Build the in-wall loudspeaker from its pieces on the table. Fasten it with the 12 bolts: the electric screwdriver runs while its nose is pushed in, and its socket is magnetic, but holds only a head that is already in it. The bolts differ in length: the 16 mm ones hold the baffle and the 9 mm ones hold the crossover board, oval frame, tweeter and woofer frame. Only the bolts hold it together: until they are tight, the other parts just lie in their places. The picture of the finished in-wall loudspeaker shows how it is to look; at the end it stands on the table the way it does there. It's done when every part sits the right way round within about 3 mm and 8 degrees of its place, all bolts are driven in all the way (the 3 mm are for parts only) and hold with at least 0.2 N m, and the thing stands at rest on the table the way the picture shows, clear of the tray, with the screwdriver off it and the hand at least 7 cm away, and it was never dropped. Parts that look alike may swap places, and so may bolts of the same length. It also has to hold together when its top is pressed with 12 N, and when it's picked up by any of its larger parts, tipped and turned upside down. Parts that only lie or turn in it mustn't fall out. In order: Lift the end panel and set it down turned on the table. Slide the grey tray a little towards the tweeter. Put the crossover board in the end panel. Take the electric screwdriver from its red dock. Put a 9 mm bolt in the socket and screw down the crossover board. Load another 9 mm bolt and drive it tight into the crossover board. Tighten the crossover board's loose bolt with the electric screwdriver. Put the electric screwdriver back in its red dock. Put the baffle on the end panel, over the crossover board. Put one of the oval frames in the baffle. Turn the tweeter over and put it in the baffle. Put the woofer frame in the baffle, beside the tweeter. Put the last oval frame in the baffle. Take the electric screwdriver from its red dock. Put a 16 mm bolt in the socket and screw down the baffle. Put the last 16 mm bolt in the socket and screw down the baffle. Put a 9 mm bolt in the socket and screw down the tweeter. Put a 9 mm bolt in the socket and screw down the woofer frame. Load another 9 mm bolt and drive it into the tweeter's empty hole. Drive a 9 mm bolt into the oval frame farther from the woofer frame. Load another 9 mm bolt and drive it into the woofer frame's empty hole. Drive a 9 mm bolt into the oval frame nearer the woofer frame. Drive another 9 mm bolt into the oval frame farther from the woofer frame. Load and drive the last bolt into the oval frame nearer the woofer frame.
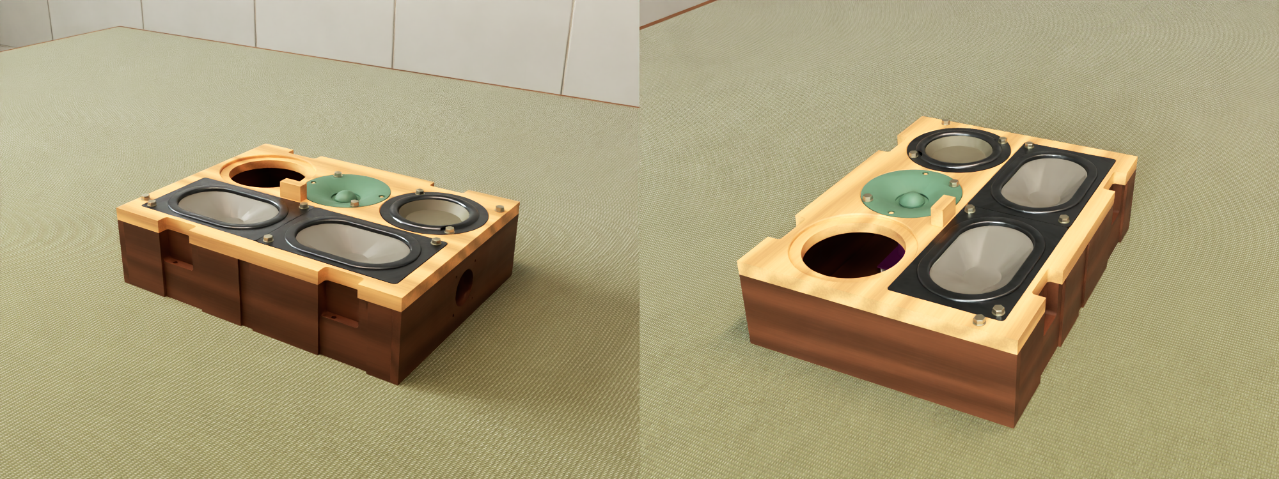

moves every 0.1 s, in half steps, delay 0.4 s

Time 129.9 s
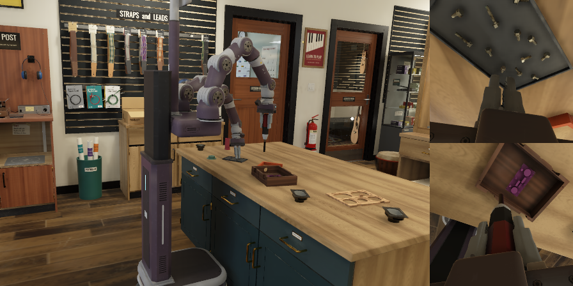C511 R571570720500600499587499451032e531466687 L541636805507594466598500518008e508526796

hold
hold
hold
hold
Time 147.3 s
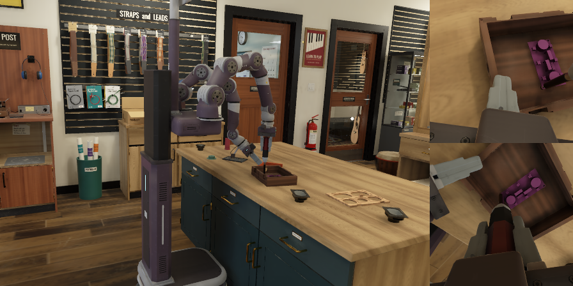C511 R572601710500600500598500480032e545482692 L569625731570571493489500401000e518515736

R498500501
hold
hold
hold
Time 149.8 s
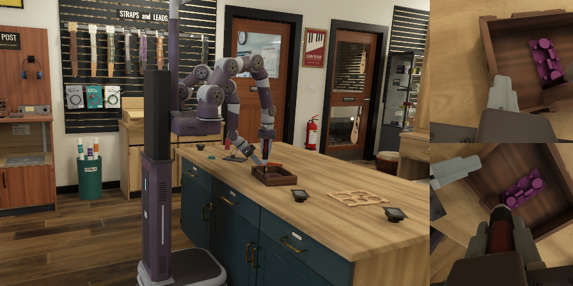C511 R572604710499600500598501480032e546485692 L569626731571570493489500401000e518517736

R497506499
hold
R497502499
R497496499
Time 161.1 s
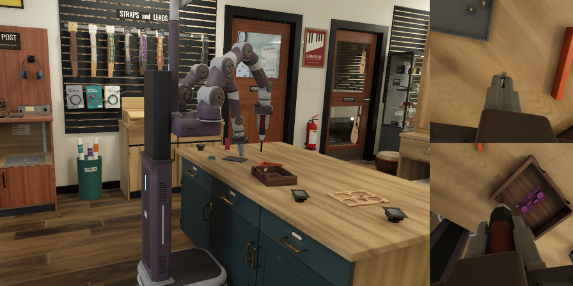C511 R569574733500600500594500466032e532471696 L547626782522597509584486447002e514504770

R497498499 L530482428527548461500
L532480426527548461500
R497498499 L532478426526546459500
L530480428526542459500
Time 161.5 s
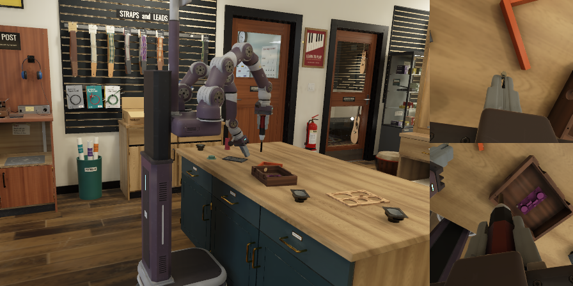C511 R569574734500600500594500467032e532471696 L555622767549586512554480418002e514504758

L525484438524534464500
R497498499 L520486449521528468500
L514488461515520476500
L510492473509514484500
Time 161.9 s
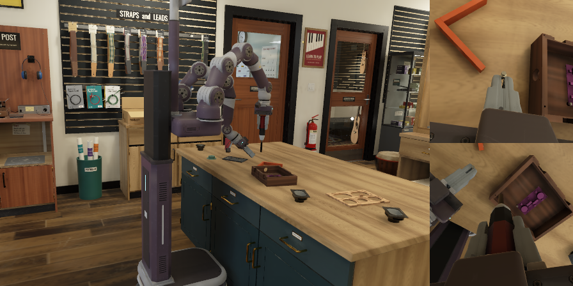C511 R569575734500600500594500467032e532472696 L561618751574567506519487403002e514510749

L506494487505506490500
hold
hold
L498498501500500500500
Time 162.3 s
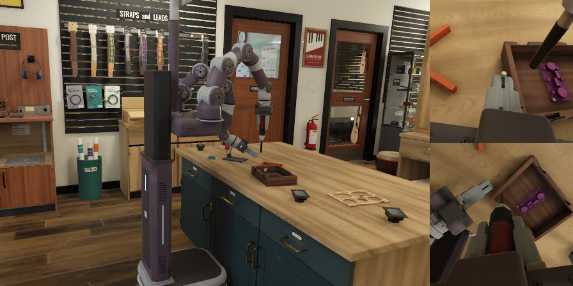C511 R569575733500600500594500467032e532472696 L565616741586551499500498400002e514517742

hold
hold
hold
hold
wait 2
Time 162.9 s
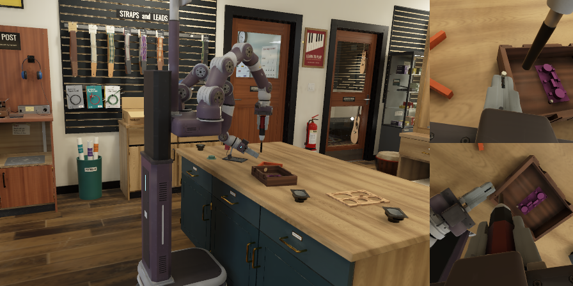C511 R569575733500600500594500467032e532472696 L566616740588548497497500400002e514519741

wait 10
R498496501500504500500
R496496508500514500500
R494496513500522500500
R493498517500530500500
R494498519501536502500
R493498517501536502500
R494498515501530502500
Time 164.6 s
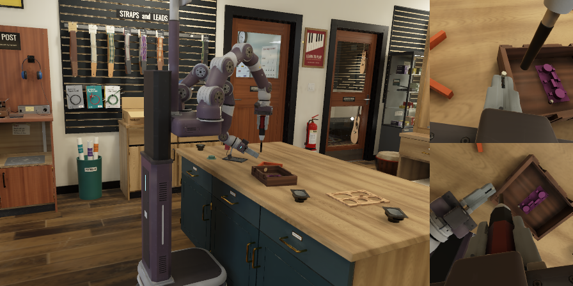C511 R569575735500600500592500461032e532472696 L566616740588548497497500400002e514519741

R495498510500522500500
R496498508500514500500
R497500503 L497496499
R498500501500502500500
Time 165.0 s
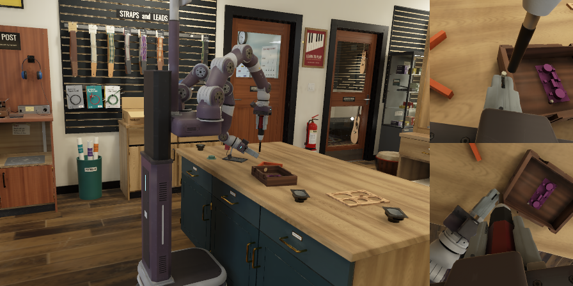C511 R568575738499600500580501440032e532473699 L566616740588548497497500400002e514519741

hold
hold
hold
hold
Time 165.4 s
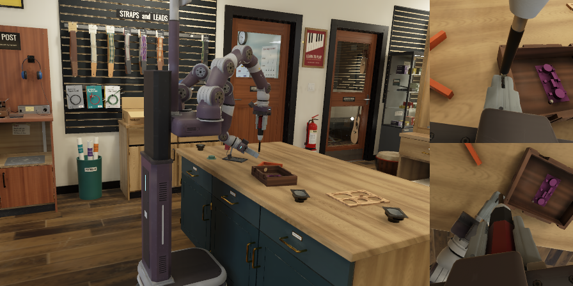C511 R568576740498600500574501433032e533474700 L566615740588548497497500400002e514519741

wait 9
R497498499
R495498498
R495500498
R497502499
hold
R497500499
hold
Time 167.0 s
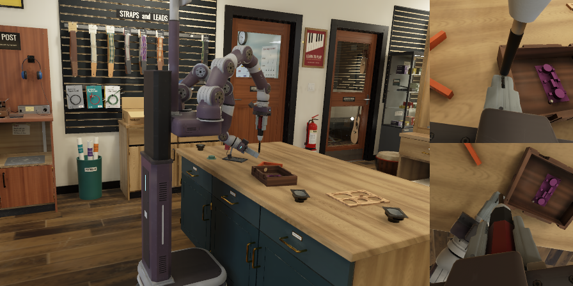C511 R568577740498600500574501433032e533474700 L566615740588548497497500400002e514519741

hold
hold
hold
hold
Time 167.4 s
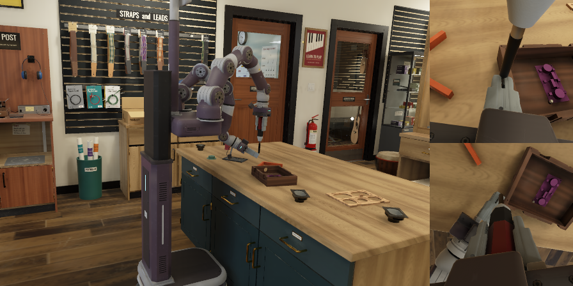C511 R568577740499600500574501433032e533475700 L566615740588548497497500400002e514519741

L500500500500500500509
hold
hold
L497498499
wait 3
